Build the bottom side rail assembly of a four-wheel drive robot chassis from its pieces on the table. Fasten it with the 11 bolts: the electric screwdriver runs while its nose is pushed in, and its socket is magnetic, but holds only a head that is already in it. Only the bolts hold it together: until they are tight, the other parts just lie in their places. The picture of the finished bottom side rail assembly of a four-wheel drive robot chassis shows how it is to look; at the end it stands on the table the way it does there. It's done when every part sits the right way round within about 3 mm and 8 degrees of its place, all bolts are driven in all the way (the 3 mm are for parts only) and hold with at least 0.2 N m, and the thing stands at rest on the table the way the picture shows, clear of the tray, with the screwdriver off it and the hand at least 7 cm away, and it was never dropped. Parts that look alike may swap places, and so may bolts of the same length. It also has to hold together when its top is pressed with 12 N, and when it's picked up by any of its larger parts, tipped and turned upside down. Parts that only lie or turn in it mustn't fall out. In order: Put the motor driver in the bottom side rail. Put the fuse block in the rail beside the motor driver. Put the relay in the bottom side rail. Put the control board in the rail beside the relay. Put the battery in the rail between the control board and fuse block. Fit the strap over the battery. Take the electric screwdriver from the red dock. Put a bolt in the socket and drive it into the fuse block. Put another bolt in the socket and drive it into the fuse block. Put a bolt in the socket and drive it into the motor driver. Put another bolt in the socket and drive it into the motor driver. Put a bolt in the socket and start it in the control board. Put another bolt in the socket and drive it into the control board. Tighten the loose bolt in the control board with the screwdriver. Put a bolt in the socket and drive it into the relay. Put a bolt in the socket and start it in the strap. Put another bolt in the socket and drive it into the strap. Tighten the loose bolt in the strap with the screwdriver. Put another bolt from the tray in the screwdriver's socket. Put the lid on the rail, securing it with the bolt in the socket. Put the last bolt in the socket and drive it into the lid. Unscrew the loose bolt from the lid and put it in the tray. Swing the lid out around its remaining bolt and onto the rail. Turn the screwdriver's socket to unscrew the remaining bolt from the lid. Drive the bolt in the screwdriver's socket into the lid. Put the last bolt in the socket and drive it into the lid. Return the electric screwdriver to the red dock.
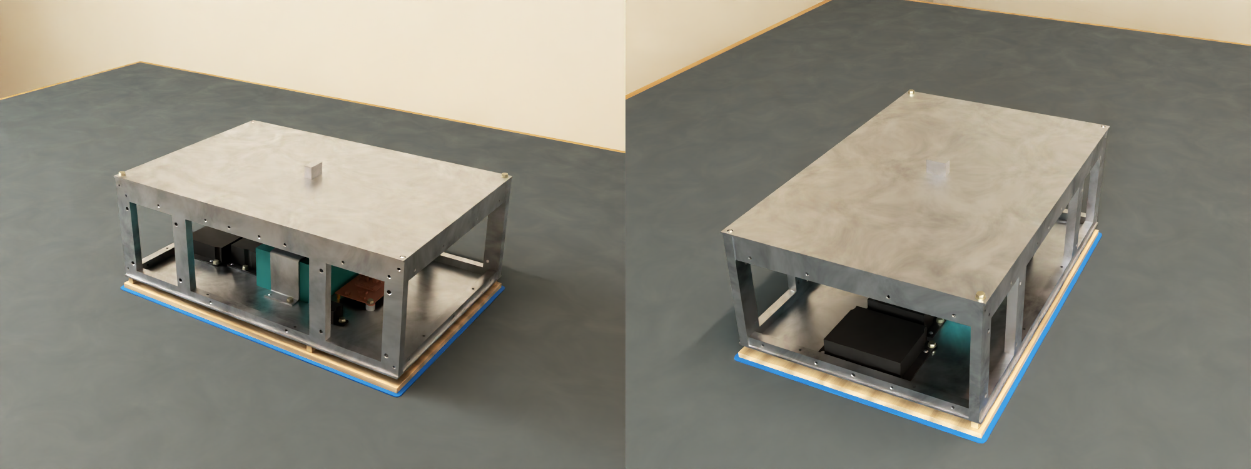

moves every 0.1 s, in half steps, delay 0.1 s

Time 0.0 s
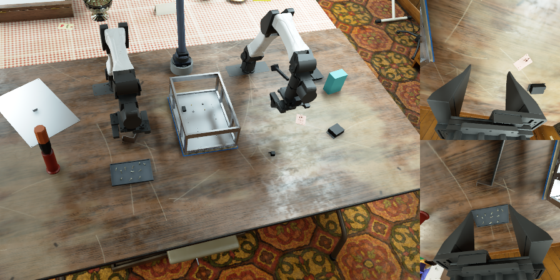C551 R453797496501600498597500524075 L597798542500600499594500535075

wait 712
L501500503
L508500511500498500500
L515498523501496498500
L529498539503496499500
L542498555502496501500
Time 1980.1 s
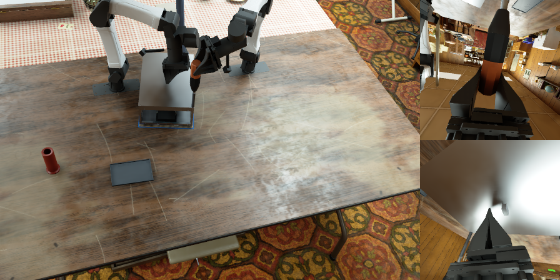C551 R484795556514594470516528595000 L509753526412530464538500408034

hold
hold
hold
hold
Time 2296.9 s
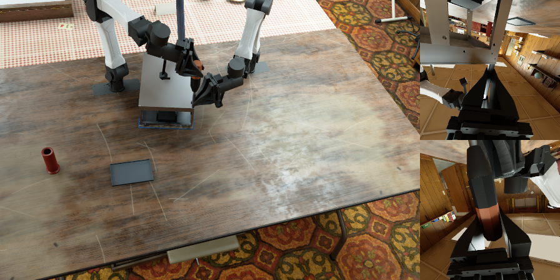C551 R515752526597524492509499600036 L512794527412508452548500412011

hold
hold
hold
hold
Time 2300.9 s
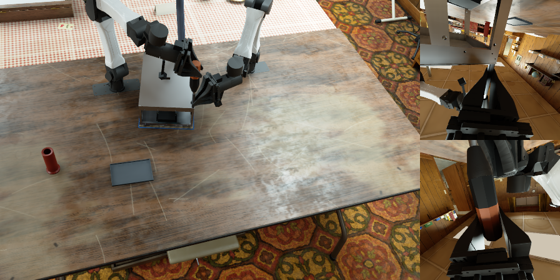C551 R514752525597523490510498599036 L512794527415508449551500414011

R514452433474518489500
R519448445472514488500 L501500503498500499500
R522446460471510486500
R523448485474502485500 L499500502496500498500
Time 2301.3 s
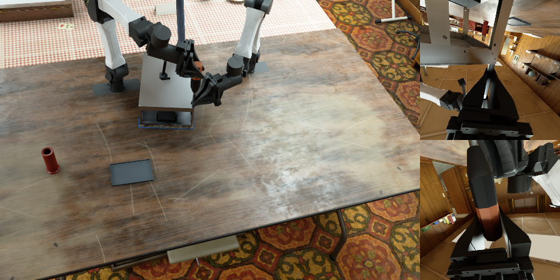C551 R515752525596526494507497600036 L512794527416508447554503416010

R524454510479494483500
R519458534487486482500 L500498500496498498500
R513464549493480483500
R509468558497476483500
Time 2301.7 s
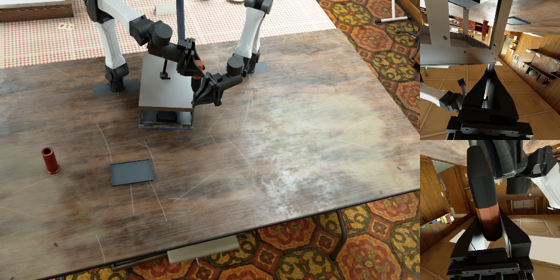C551 R516752526596526493507500600036 L512794527416508446554501416010

R503472560501474485500
R500476549503476486500 L501500498502496501500
R497478532502482487500
R496476507499490488500 L501500498504494502500
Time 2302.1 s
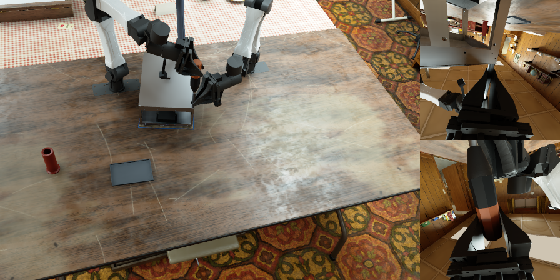C551 R515752527597524490510501599036 L512794527416508446554499416010

R497474483494498490500
R500468460488506489500
R503464441482514491500 L500498500501496503500
R509458433478518491500 L500498500
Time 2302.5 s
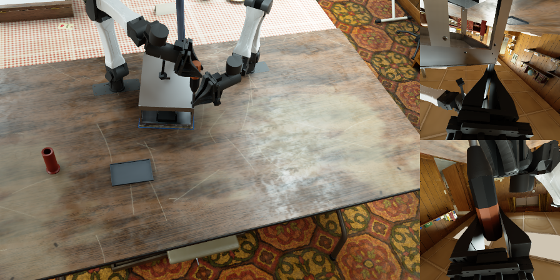C551 R514752525597523491510498600036 L512794527417508444556501417010

R514452433474520489500 L502500501
R519448445471516487500
R522446462471510486500 L502500501496500498500
R524446488474502485500
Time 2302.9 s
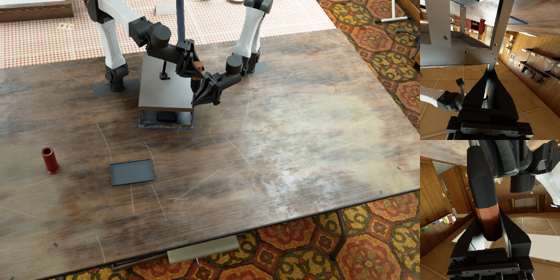C551 R515752525596526494507497600036 L512794527419507442558503418010

R521448515479494483500 L499500502497500496500
R518454540487486482500 L500500500497498496500
R512460555493478483500 L500498500
R509468563497474483500 L500498500500496500500
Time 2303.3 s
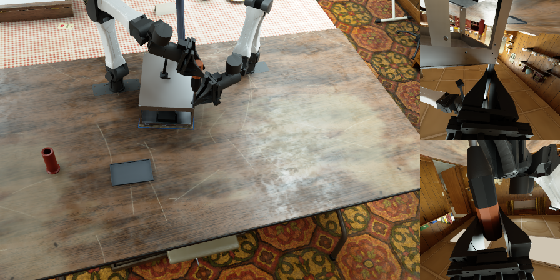C551 R516752527596526492508501600036 L512794527419507442558500418010

R503476564502472483500
R499478551503476486500
R497480532504480488500
R498478508501486489500 L503500499505494503500
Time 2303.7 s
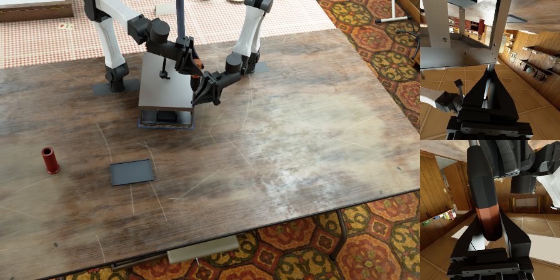C551 R515751527597523489511502599036 L512794527419507442558499419010

R500476482494496490500
R500472460489506490500 L500500500
R502466443482514491500 L499500502501500503500
R506460436478518491500 L499500502499500502500
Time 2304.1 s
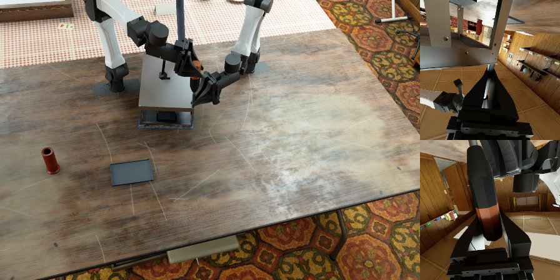C551 R514752525597523491510498599036 L512794527421508439561501421010

R511454434473518491500
R519450445472516488500 L499498502498500499500
R522448460473510486500
R524450488474502485500 L502498501496500498500
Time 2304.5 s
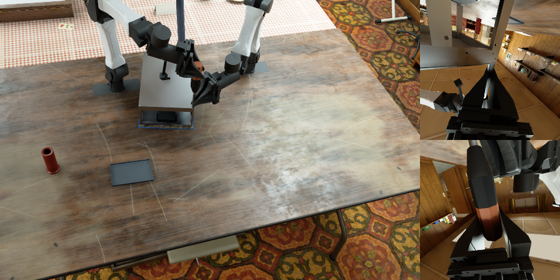C551 R515752525597525493508497600036 L512794527422508438562503422010

R524452514479494483500
R518458536486486484500 L500498500496498498500
R511464553493478483500 L498500499
R504470558497474483500
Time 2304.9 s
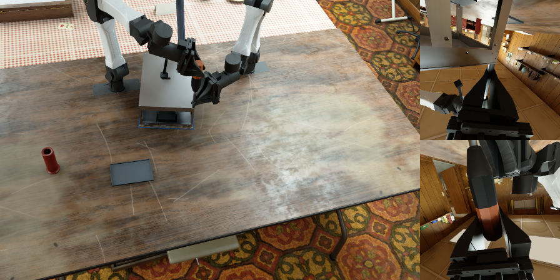C551 R516752526596526493508501600036 L512794527422508438562501422010

R501474561501472485500 L501498498502496501500
R500478549502476487500
R497480532502480487500
R497478510499488488500 L500500500503496504500
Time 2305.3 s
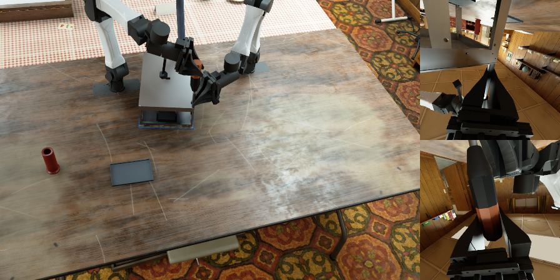C551 R515752527597523489511501599036 L512794527422508438562499422010

R498476486494496490500 L500500500503496504500
R501470462488506492500 L502500501503496504500
R504464444482514491500
R506458434478518491500 L501500503502498501500
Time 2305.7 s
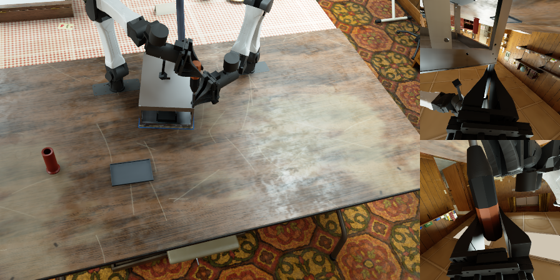C551 R514752525597523491510498599036 L512794527424507436564501424010

R512450432474518489500 L499498502500498500500
R517446444472516488500
R522444462471510486500
R523446489474502485500 L501498503497500496500
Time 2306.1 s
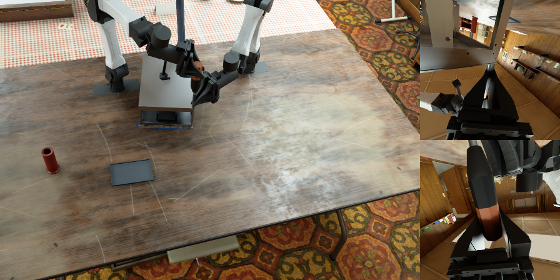C551 R515752525597525493508497600036 L512794527425508434566503425010

R524450514479494483500
R517456529486490484500 L499498502496498498500
R510462534490486484500
R504464527493488483500 L500498500
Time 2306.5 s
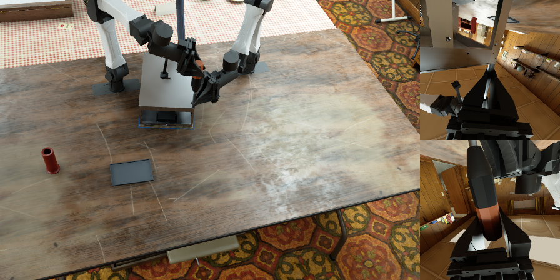C551 R516752526596526493507500600036 L512794527426508433567501426010

R502466514493490483500 L501500498500498500500
R504466500492494485500
R505466491491496487500 L500498500
R505464494488496487500
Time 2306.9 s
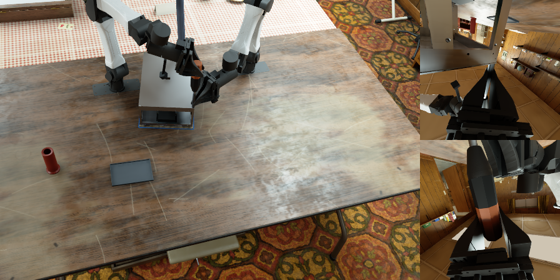C551 R515752526597524491510500600036 L512794527426508433567500426010

hold
R509464500
hold
hold
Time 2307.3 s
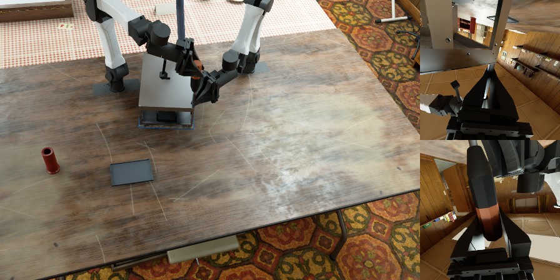C551 R515752526597524491510499600036 L512794527426508433567501426010

hold
hold
hold
hold
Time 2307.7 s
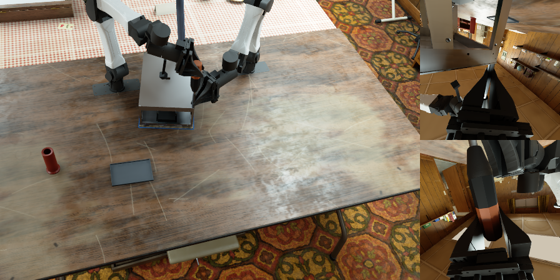C551 R515752526597524491509499600036 L512794527426508433567501426010

R508464497
R508462488487498487500 L499498502501498503500
R508462475484502487500 L497498501
R512458468482504487500
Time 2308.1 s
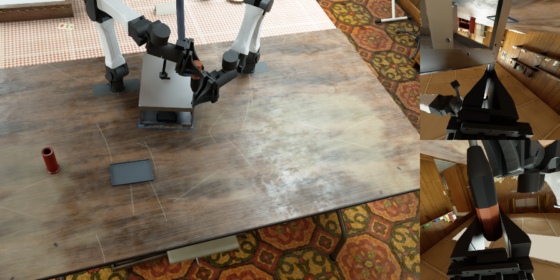C551 R515752526597524491509499600036 L512794527427508432568501427010

R516454468479506487500 L500498500500498500500
R521452481479500487500
R523450503480494486500 L502500501498498499500
R520454526486486484500
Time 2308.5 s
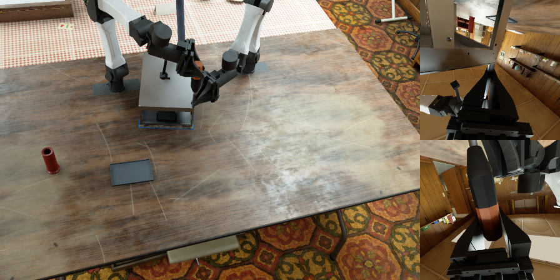C551 R516752526596526493507498600036 L512794527428508431569502428010

R513462545491480482500 L502500501498498499500
R508468555496474482500
R504474563499472484500
R501478552503476486500 L499500502504498502500
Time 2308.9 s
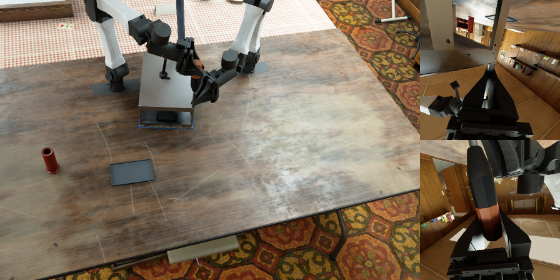C551 R515752527596525492508501600036 L512794527428508431569500428010

R497480537502480487500 L499500502503496504500
R497480514499486488500
R498478490496494489500 L501500503504498504500
R499472466489504490500
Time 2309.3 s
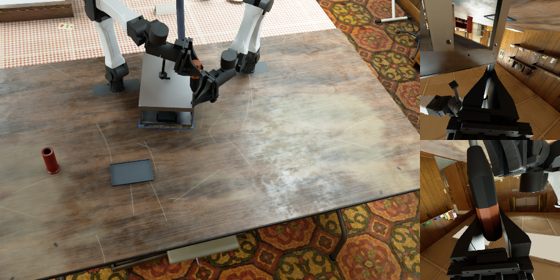C551 R514752526597522490510500599036 L512794527429507430571499429011

R503466445484512492500 L499500502504498502500
R506460434479518492500
R510452431474520489500
R515448440472518488500 L499500502500500500500
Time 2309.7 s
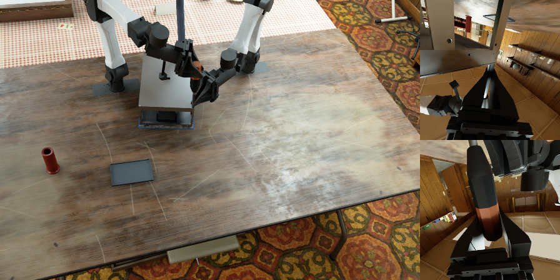C551 R515752525597523492508497600036 L512794527431508428572501430011

R521446454471514487500 L498498504500498500500
R522446478473506486500
R522448505479498485500
R520454528484488483500 L499498502498500499500
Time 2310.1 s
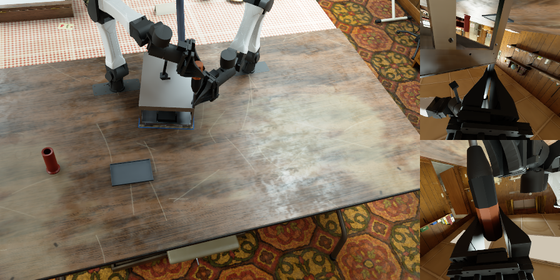C551 R516752525596526494506498600036 L512794527432508427573502432011

R514460547491480482500
R508466555496476482500 L500498500498498499500
R502472562501474485500
R501476552503476486500
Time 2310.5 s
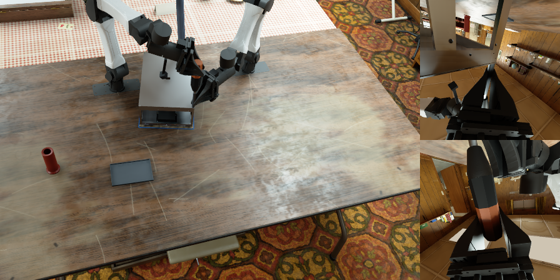C551 R515752527597525492507501600036 L512794528432508427573500432011

R498480535503480486500
R498482513499488488500 L501500498503496504500
R498480490496496489500
R498472468491506491500 L500496500
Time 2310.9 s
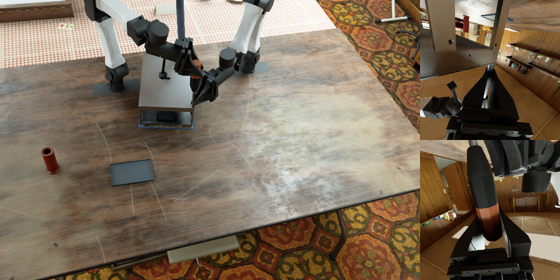C551 R514752526597523490510500599036 L512794527433508426574500433011

R501464449485512490500 L499496502503498504500
R506456438479518492500
R513450435474520489500 L499498502501498503500
R517446444472516488500 L499498502499498502500
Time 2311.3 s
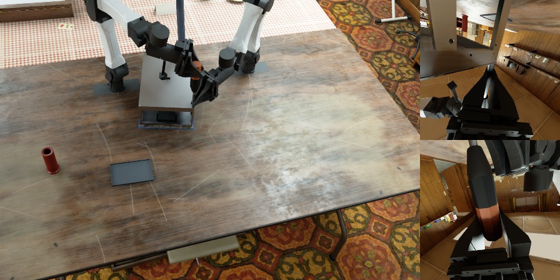C551 R515752525597524492509497600036 L512794527434508425575502434011

R521444459471512486500
R522446482474504485500 L499498502498498499500
R525448508479496485500
R522456531484486483500
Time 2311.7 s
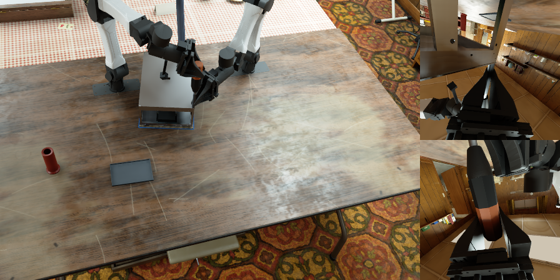C551 R516752525596526493507498600036 L512794527436508424576502436011

R515462550491478482500 L500500500498498499500
R511468559496474482500
R506472564501470485500 L500500500500498500500
R502474555503474486500
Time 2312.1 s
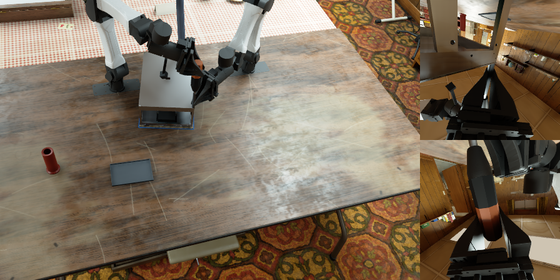C551 R515752527596525491509501600036 L512794528436507424577501436011

R500476540503478486500 L500500500502496501500
R498476517500486487500
R499474493495492488500
R500470469489502490500 L499500502503498504500
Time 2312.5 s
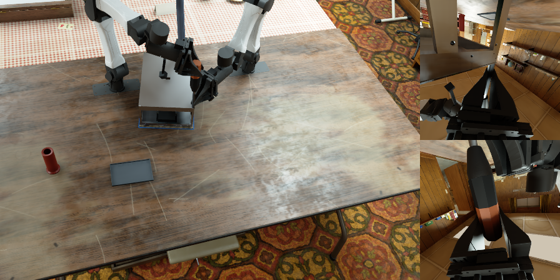C551 R514752526597523489512500599036 L512794528437508423577500437011

R504464448483512489500
R507458437479516489500 L499500502503498504500
R512452432474518489500 L499500502502498501500
R518448442472516488500
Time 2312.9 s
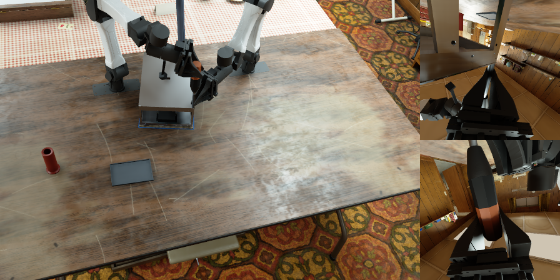C551 R515752525597524492509497600036 L512794527438508422579501438011

R523444455471512486500 L499500502500498500500
R523444480474504485500 L499500502
R526446506478494482500 L502498501
R521452529485486481500 L500498500499500497500
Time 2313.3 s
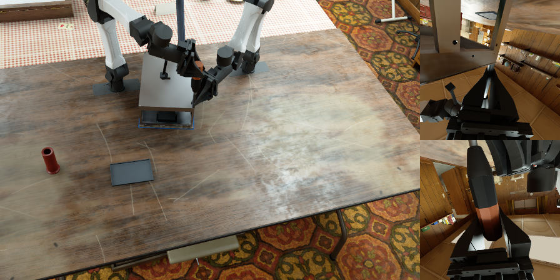C551 R516752525596527494507498600035 L512794527440508421580503440011

R512460547489480481500
R507468557496476482500 L499498502500498500500
R502474562499472484500 L500498500
R501478552503474486500 L500500500502496501500
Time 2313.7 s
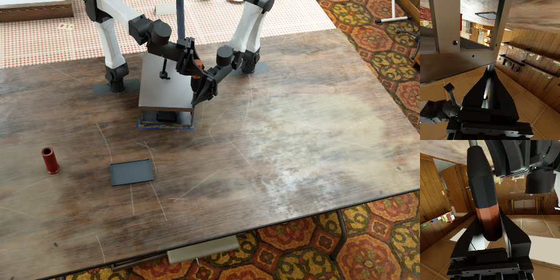C551 R515752527596525492508501600035 L512794528440508421580500440011

R501480538503480486500 L498500499
R500480513499488488500 L499500497503496504500
R497478487496496489500
R497472465491504491500 L500498500
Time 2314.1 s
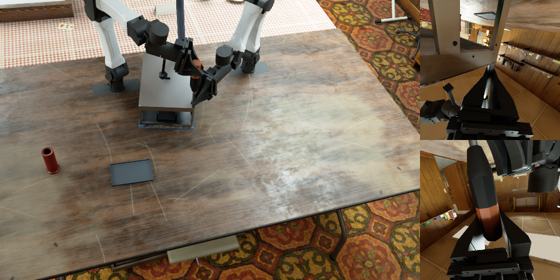C551 R514752526597522490511500599035 L512794528441508420580500440011

R501468449484512492500 L500498500502496505500
R506462438479518492500
R511454434476520490500 L500498500501496503500
R517450444472518488500
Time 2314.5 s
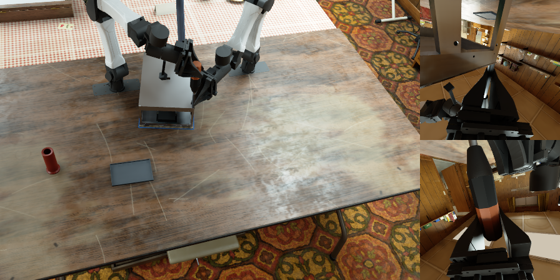C551 R515752525597524492509497600035 L512794527442508419581501442011

R521448459472512488500 L501498503
R524450483473504486500 L501498503498498499500
R525454508479496485500
R519458525484490483500
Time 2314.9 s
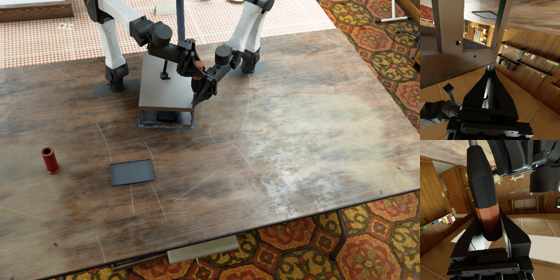C551 R516752526596526493507499600035 L512794528444508417583503444010

R510464534490484484500 L499498502498500499500
R505468530
R504470520494488486500 L500498500500498500500
R504470506494492486500 L500500500
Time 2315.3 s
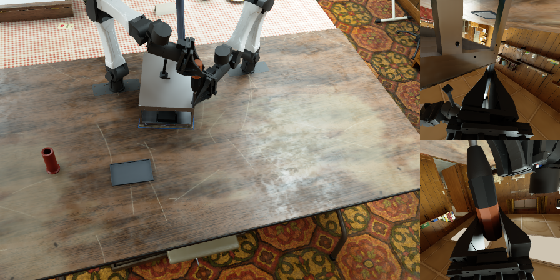C551 R515752527597525491509501600035 L512794528444508417583500444010

R505468494491494487500
R506468492488494487500 L502500501501498503500
hold
hold
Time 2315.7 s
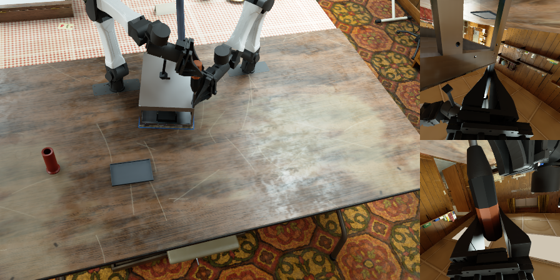C551 R515752526597524491509499600035 L512794528445508417583500445010

hold
hold
L499498502
hold
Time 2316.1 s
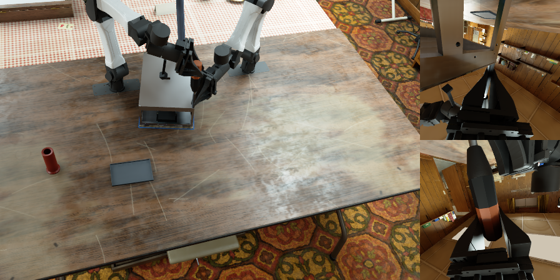C551 R515752526597524491509499600035 L512794528445508417583500445010

hold
hold
hold
hold
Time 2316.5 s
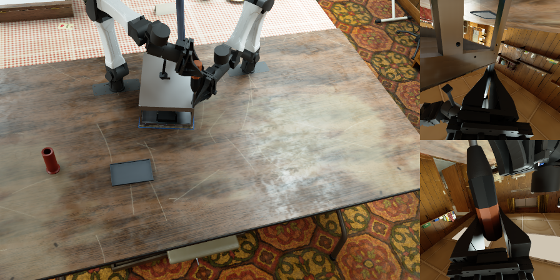C551 R515752526597524491509499600035 L512794528445508417584500445010

hold
hold
hold
hold
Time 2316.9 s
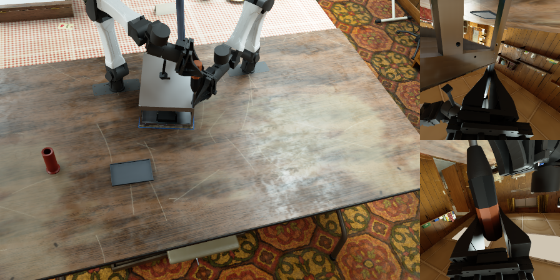C551 R515752526597524491509499600035 L512794528445508417584500445010

hold
hold
hold
hold
